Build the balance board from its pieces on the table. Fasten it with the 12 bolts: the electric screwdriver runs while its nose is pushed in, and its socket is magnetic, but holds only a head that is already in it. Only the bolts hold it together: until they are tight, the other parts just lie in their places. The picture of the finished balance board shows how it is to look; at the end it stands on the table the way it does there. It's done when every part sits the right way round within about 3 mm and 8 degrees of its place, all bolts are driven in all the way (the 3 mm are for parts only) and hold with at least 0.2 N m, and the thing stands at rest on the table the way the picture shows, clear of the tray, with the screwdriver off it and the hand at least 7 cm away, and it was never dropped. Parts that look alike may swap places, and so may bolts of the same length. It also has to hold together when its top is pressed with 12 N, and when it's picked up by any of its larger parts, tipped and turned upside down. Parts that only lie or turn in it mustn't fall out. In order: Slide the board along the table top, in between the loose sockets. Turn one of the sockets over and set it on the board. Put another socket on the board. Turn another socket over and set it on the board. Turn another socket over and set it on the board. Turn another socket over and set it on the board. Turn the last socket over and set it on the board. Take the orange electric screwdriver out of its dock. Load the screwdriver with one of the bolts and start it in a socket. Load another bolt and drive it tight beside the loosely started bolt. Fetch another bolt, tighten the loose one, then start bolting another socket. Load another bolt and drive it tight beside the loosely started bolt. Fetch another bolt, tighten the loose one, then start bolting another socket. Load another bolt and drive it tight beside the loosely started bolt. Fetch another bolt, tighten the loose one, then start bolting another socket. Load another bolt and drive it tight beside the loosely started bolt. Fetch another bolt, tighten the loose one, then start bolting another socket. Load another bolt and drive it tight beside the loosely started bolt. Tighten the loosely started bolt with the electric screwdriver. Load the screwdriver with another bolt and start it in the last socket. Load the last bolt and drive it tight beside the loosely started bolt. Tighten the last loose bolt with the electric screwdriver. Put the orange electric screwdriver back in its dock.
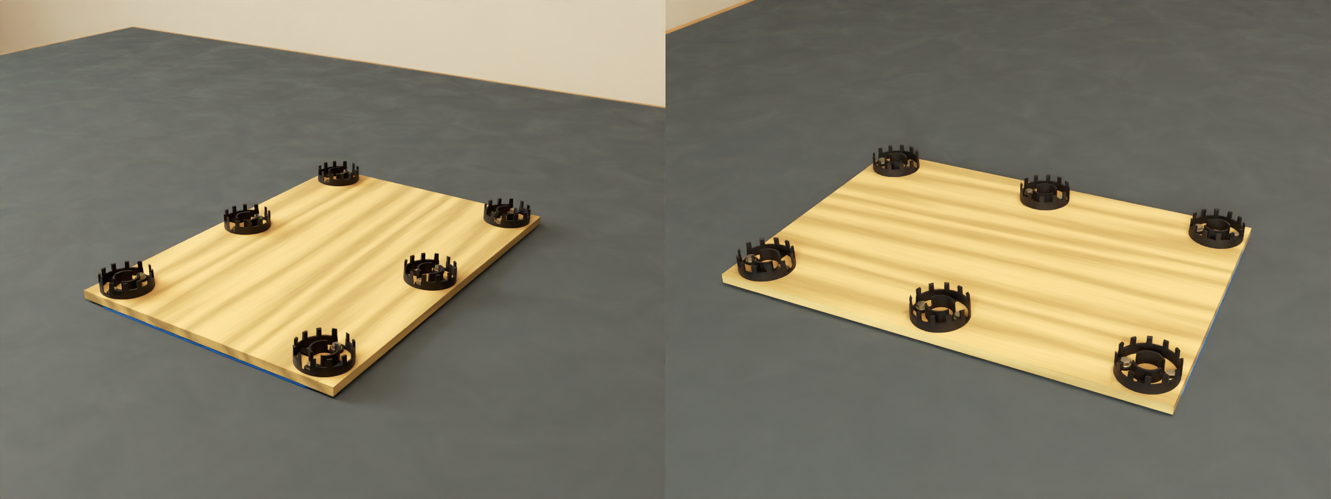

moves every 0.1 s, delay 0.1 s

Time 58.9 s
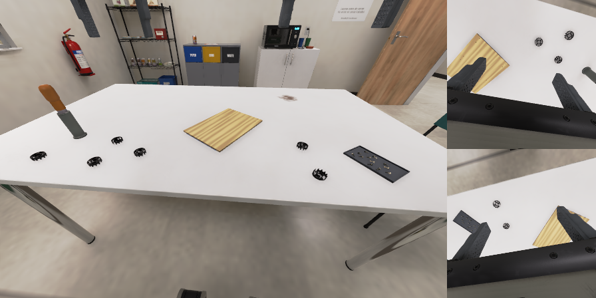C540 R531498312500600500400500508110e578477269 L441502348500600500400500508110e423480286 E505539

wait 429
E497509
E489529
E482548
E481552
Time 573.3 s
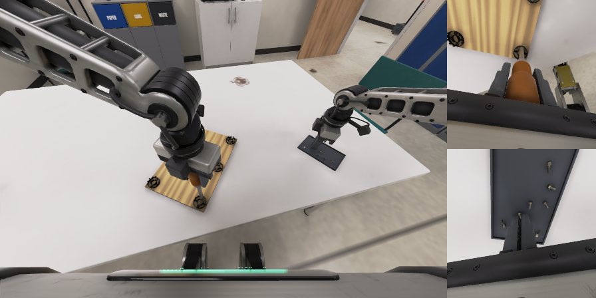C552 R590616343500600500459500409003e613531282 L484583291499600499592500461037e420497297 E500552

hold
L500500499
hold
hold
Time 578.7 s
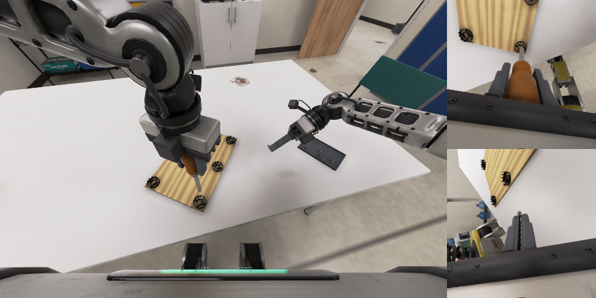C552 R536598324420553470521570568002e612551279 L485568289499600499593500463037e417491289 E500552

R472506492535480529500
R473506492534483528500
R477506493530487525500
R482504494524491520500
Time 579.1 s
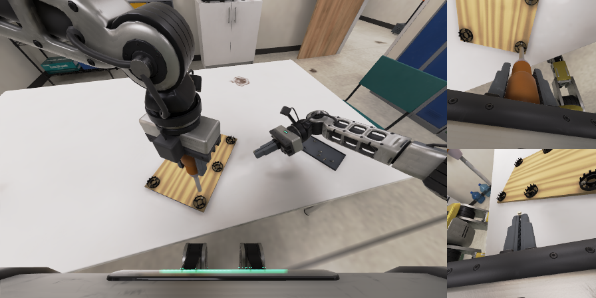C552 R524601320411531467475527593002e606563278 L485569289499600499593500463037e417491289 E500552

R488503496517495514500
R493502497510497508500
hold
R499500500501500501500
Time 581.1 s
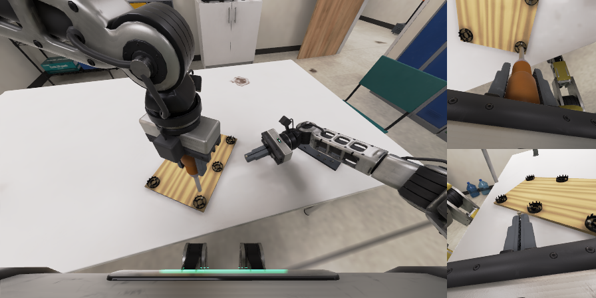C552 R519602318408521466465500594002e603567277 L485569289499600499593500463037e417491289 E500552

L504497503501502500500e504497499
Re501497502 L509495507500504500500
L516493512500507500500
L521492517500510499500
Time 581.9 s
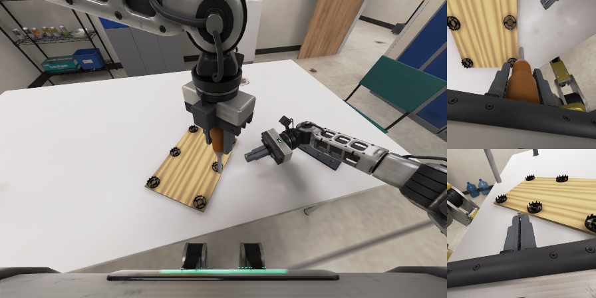C552 R520602318408521466465500594002e604566278 L501564302499600499580500441037e429492295 E500552

L534496527501514499500
L531499525501513500500
L525501521501510500500
L519501517501507499500
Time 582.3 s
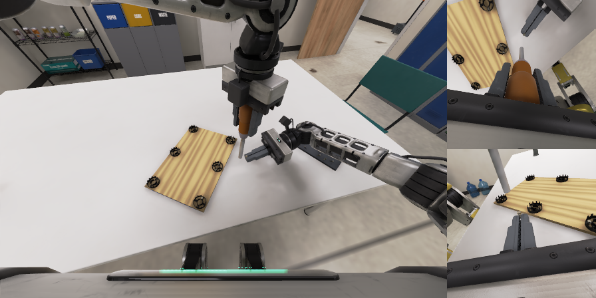C552 R519602318408521466465500594002e604566278 L515563314499600499567500425037e444497299 E500552

L511501510
L505501505500501500500
L502500502
hold
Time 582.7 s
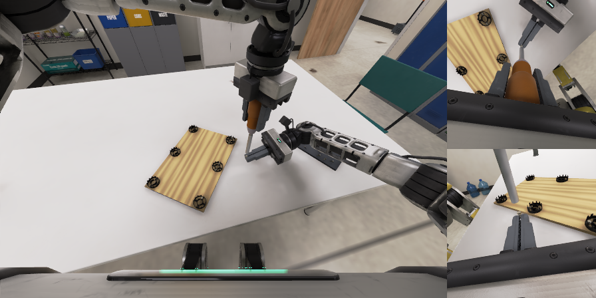C552 R519602318408521466465500594002e604566278 L519563318500600499563500422037e450500300 E500552

L501499500
hold
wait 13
L500501500500501500500
L500504500
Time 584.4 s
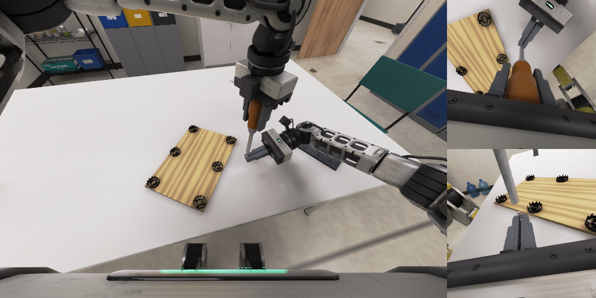C552 R519602318408521466465500594002e604566278 L519563318500600499563500422037e450500300 E500552

L500506500
L499506500
L499505500
L499504500
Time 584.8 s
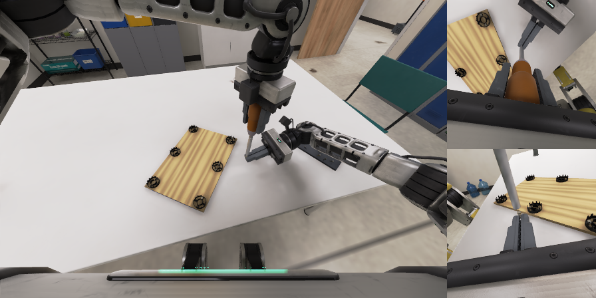C552 R519602318408521466465500594002e604566278 L519566318500600499562500422037e450501301 E500552

L500503500500501500500
hold
L501501499
L500501499
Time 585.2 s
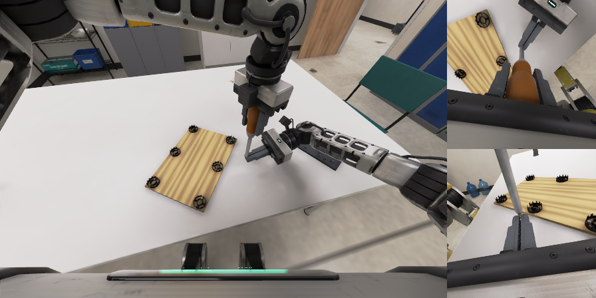C552 R519602318408521466465500594002e604566278 L519567318500600499562500421037e450502301 E500552

L500501499500498500500
L500500499500496500500
R500499500 L501500500500495500500
L500500501500494500500
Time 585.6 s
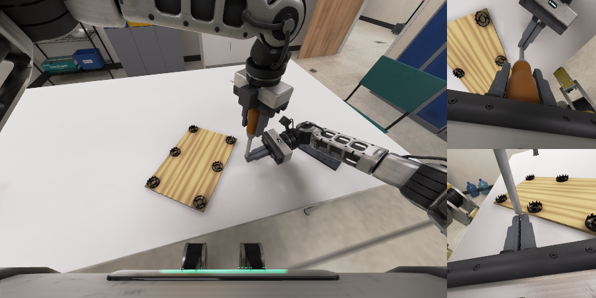C552 R519602318408521466465500594002e604566278 L519568318500600499564500423037e450502301 E500552

L499500501500493500500e501496498
L499500500500493500500
L500500499500494500500
L500500498500494500500
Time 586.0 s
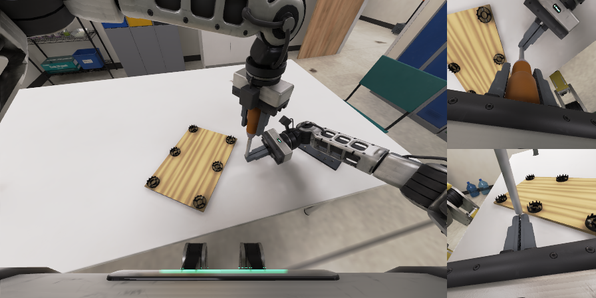C552 R519602318408522466465500594002e604566278 L519568318500600499572500431037e451500300 E500552

L500500499500493500500
L501500500500493500500
L501500501500493500500
L500500500500494500500
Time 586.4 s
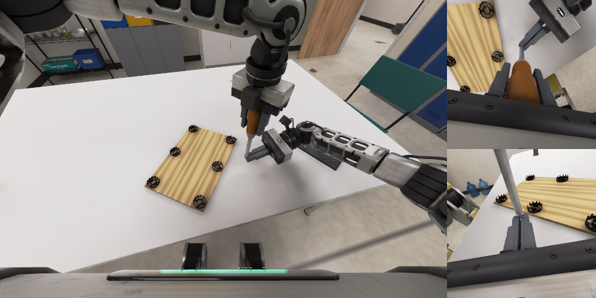C552 R519601318408521466465500594002e604566278 L519568318499600499578500438037e451499300 E500552

hold
L500499500500503500500
L500499501500504500500
hold
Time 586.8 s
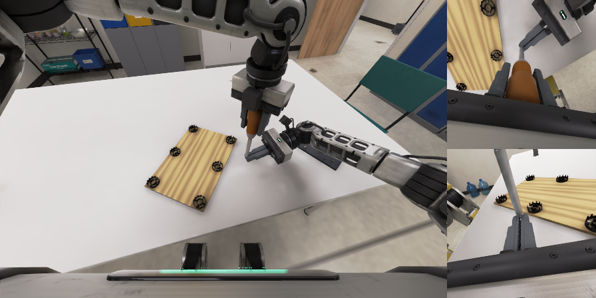C552 R519601318408521466465500594002e604566278 L519568318499600499580500440037e451499300 E500552

hold
hold
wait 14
R500500500500500500515
R500500500500500500507
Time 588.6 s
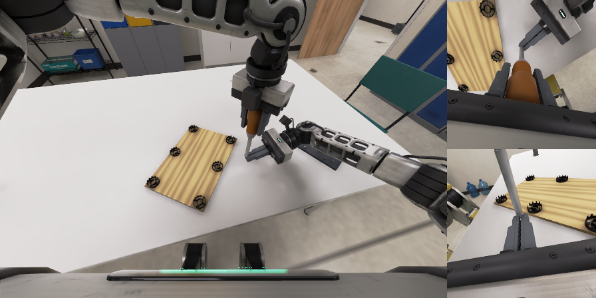C552 R519601318408521466465500594004e604566278 L519568318499600499579500439037e451500300 E500552

hold
hold
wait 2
R501500500 L499498499
R503500500 L499496498
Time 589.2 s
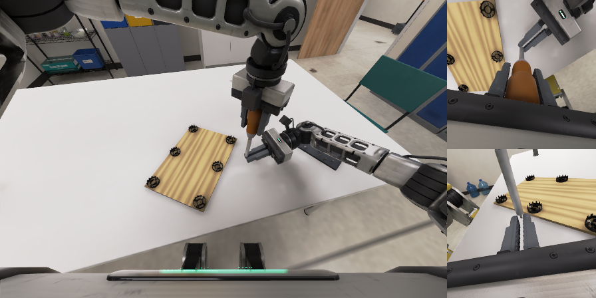C552 R519601318408521466465500594007e604566278 L519568318499600499579500439037e451500300 E500552

R506499501498500498500 L496493495
R509497503495501496500 L490490490500498500500
R514496504489504491500 L482490483500496500500
R519495504481507485500 L475492476500495500500
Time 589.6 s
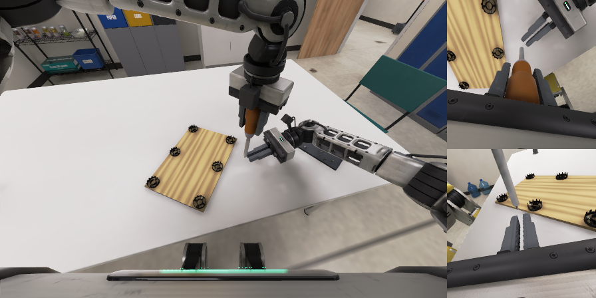C552 R522601319409523466466505594007e605565278 L517566316499600499580500440037e448497299 E500552

R523495505473510478500 L469496471500494500500
R524494507466514473500 L466501468499493500500
R525494508463519470500 L464507467499493500500
R526494507463523469500 L462511466500493501500
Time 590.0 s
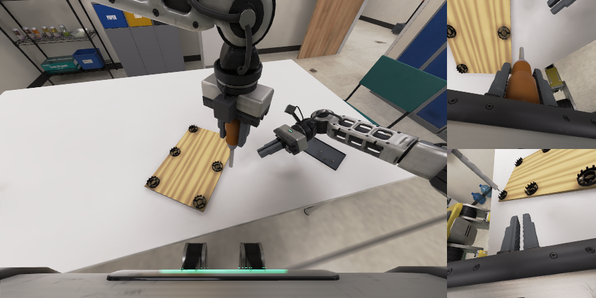C552 R533598322415541468496555584007e612553278 L502565302500600499586500449037e431492295 E500552

R527494506464526469500 L464515467500493501500e471494488
R528495507465529470500 L467518469499493500500
R529497507467532471500e508473499 L473518474499494500500
R530499507469534471500 L479516481500495500500
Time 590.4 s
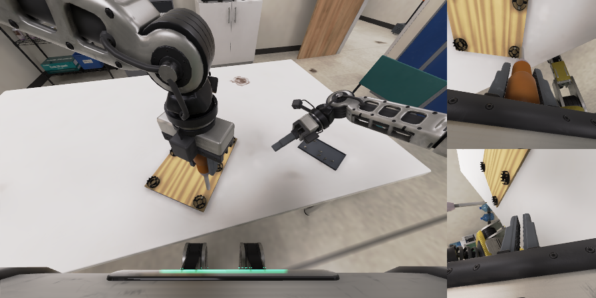C552 R543596325426561473547577543007e616544278 L489571289500600500590500457037e421491291 E500552

R531499508471536472500 L487512488500497501500
R531501508474539473500 L494507495
R531502508476541474500 L498504498
R530501508478543475500 L499502499500499500500
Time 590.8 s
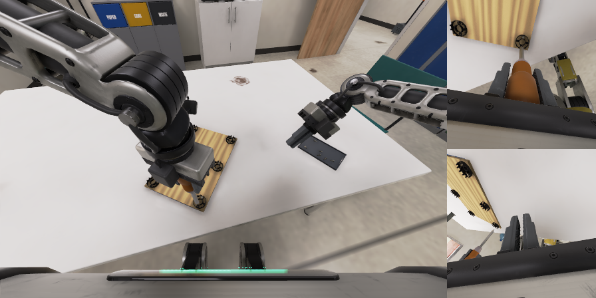C552 R559596329445581480582547466007e618532276 L483577283500600499592500461037e418492290 E500552

R530502509481545476500
R530505508484546477500
R531506508487547478500
R531507509490549479500e500488500
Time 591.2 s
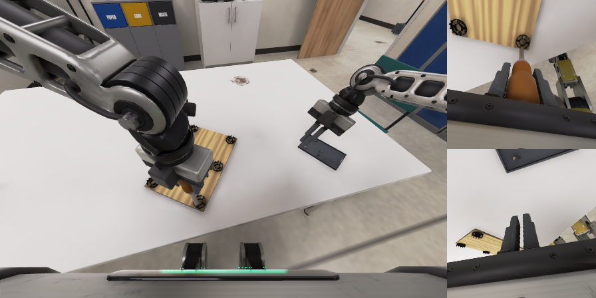C552 R572597333466593487546505412007e619528275 L482577283500600500593500462037e417492290 E500552

R531507508493550480500
R530508507495549481500 L500500500
R527510506498545484500
R522512506500538487500
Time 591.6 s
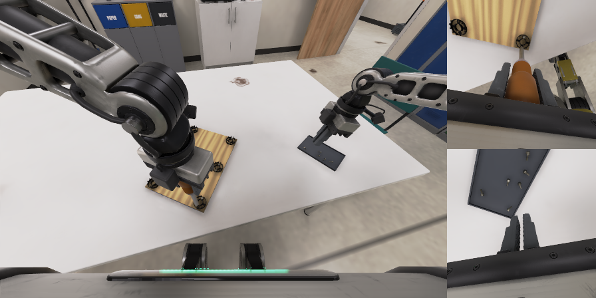C552 R584602336486599495480492402007e618527275 L481579285500600499592500461037e417493294 E500552

R516515503501528491500
R509517502501517494500
R504515501501509497500
R501511500
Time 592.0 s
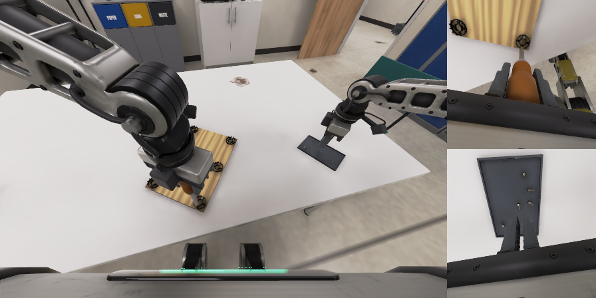C552 R591608338499600499439499420007e618528276 L481579285500600499592500461037e417493294 E500552

R500507499
R500503500
hold
hold
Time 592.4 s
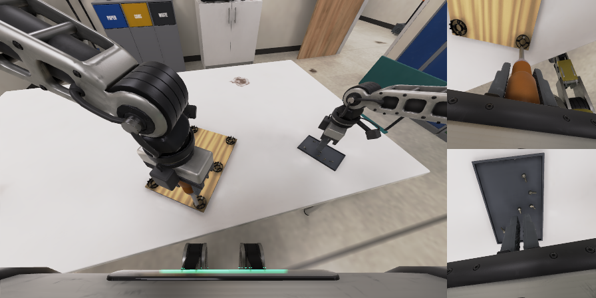C552 R592612338500600500437500422007e617529277 L481579285500600499592500461037e417493294 E500552

hold
hold
hold
hold
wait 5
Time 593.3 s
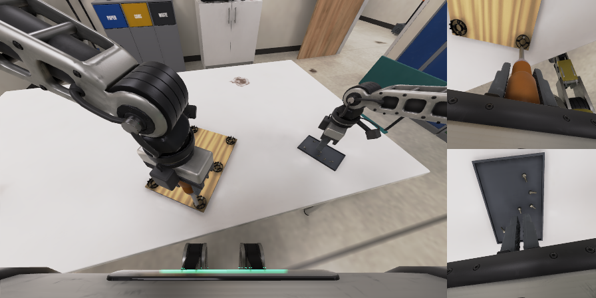C552 R592611338500600500437500422007e617529277 L481579285500600499592500461037e417493294 E500552

hold
hold
hold
hold
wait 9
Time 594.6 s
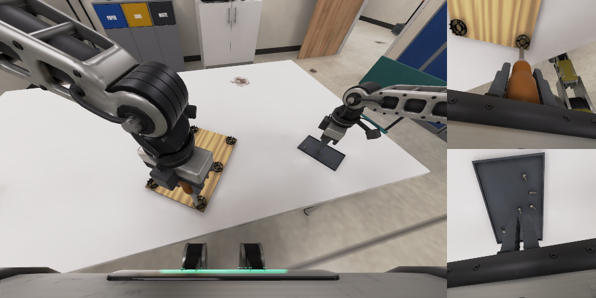C552 R592611338500600500437500422007e617529277 L481579285500600499592500461037e417493294 E500552

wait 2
R500501500
R500503500 L500501499
R500505500500499500500 L500503499
R500507500 L500505499
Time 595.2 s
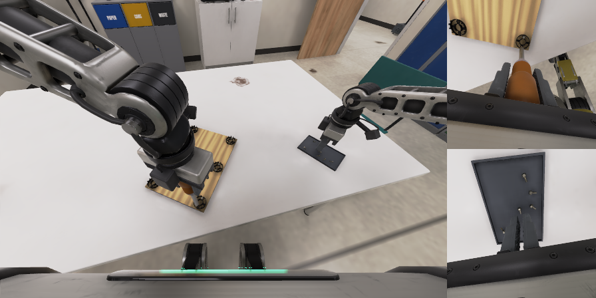C552 R592612338500600500437500422007e617529277 L481580285500600500592500461037e417493294 E500552

R501509499500499500500 L500505499
R501508499 L500504499
R500506500 L500503499
L500502500
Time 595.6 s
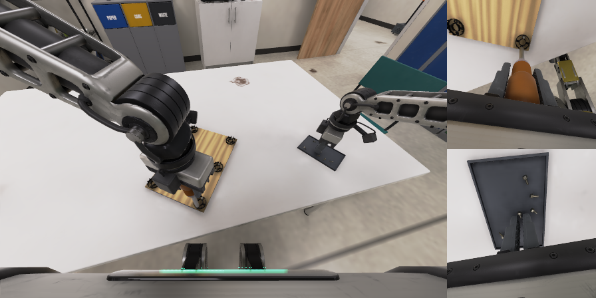C552 R592616338500600500438500421007e617531277 L481582284500600500592500461037e418495295 E500552

R500502500 L500501500
L500500500
L500500500
hold
L500500500
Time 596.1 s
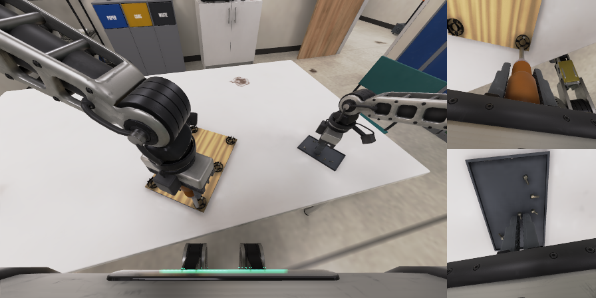C552 R592616338500600500438500421007e616531278 L481583284500600500592500461037e418495295 E500552

hold
hold
L500501500
hold
L500502500
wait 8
R500500500500500500503 L500501500
R500500500500500500503 L500499499
L500498499
R500500500500500500496 L500499500
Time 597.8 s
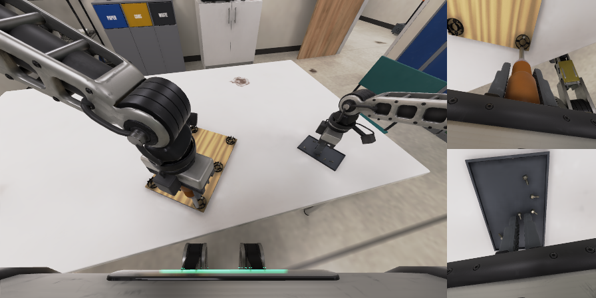C552 R592616338500600500438500421010e617531278 L481583284500600499592500461037e418495295 E500552

L500500501
hold
L500500501
hold
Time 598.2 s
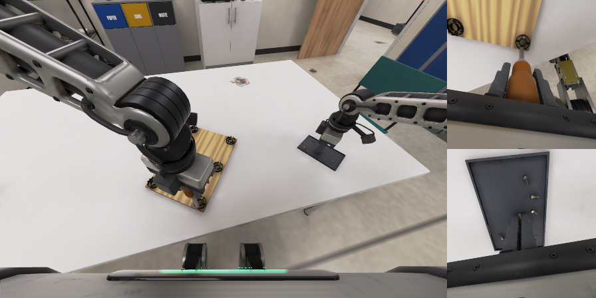C552 R592616338500600500438500421003e617531277 L481583284500600499592500461037e418495295 E500552

R500500500500500500495 L500500501
hold
L500501500
hold
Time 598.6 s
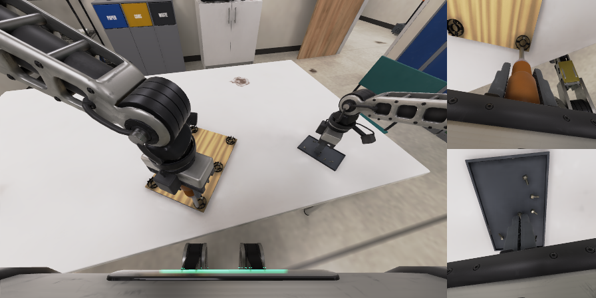C552 R592616338500600500438500421002e617531277 L481583285500600499592500461037e418495295 E500552

hold
hold
hold
hold
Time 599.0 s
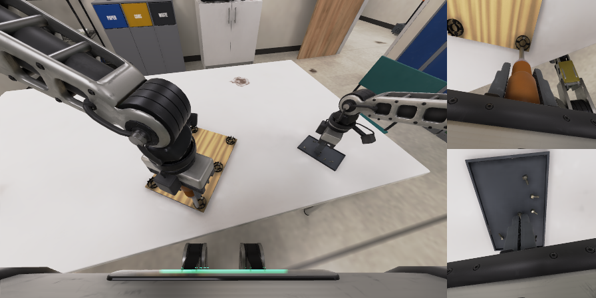C552 R592616338500600500438500421002e617531277 L481583285500600499592500461037e418495296 E500552

hold
hold
hold
hold
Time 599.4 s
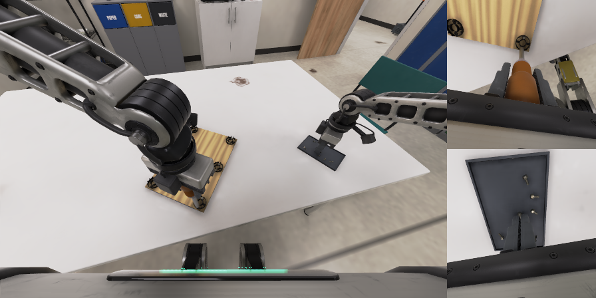C552 R592616338500600500438500421002e617531277 L481583285500600500592500461037e418495296 E500552

hold
hold
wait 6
R499499500 L500500499
R499496501 L501501499
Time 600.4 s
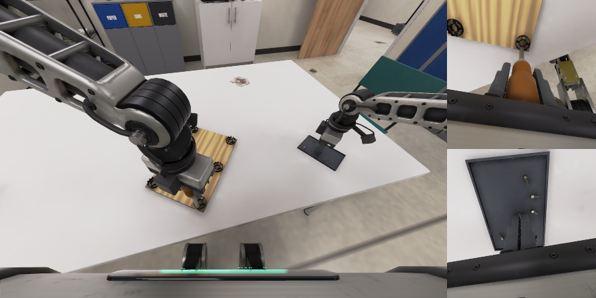C552 R592616338500600500438500421002e617531277 L481583285500600500592500461037e418495296 E500552

R498492501500497501500
R497488499500493502500e501493498 L500501500
R492486498499486504500 L500501500e500501499
R487485496499477507500e502496498
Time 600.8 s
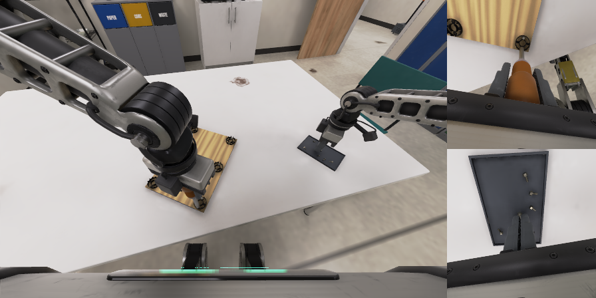C552 R591613338499600500443499418002e617530277 L482584284500600500592500461037e419495296 E500552

R481486494499468511500 Le498503496
R475485494500461514500e501498499 L500500500
R473489492502457516500 L499500501
R472487494505456518500 L498500501
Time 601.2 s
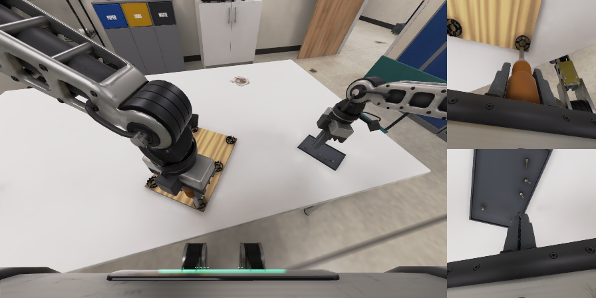C552 R583606335485599494488492401002e619528276 L483583282500600500593500462037e420494293 E500552

R472490492507456519500
R472491492510457519500 L499500499
R472493492512458520500 L500500499
R471495492514459521500 L501500499
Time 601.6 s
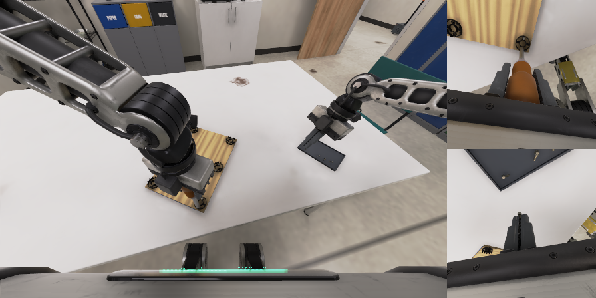C552 R569602332461591486557512419002e618533276 L481584285500600500592500461037e419496296 E500552

R470497492517460522500
R470498492519461523500 L500501500
R471497492521463523500
R472496493523465524500e497511503
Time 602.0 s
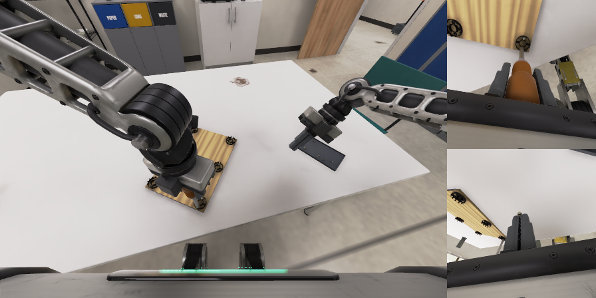C552 R555600328442579480581552472002e616539277 L481584284500600500592500461037e419495296 E500552

R471496493525467525500
R471496493526468525500
R472498493528470526500
R473500493529473526500
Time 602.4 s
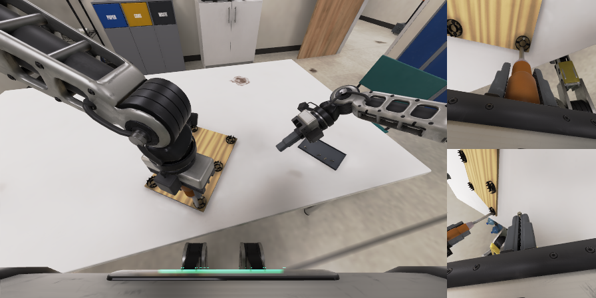C552 R543597324428563473554577535002e615543278 L482582282500600500593500462037e419494292 E500552

R474502493531475527500
R474504493532477528500
R474506493533479528500
R474506493535482528500
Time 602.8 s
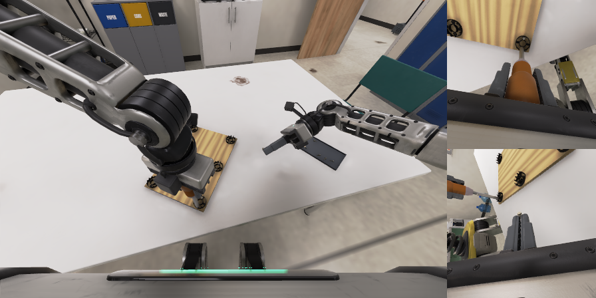C552 R533598321417546469508565575002e612552278 L482583282500600500593500462037e419494292 E500552

R477506494533486526500
R481505495529489523500
R485503496522492517500
R490502497515495511500
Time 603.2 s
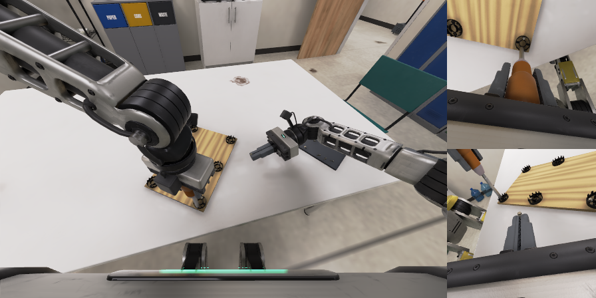C552 R523600319410527466470518594002e606563278 L482583282500600500593500462037e419494292 E500552

R494502499508498507500
R497501499503499503500
R500500500
hold
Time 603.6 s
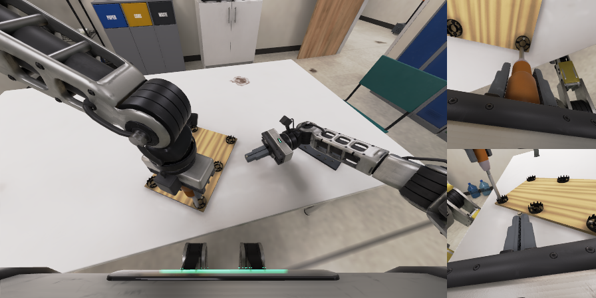C552 R520601318408521465465500594002e604567277 L482583282500600500593500462037e419494292 E500552

hold
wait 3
L500502500
L500503500
L500504500
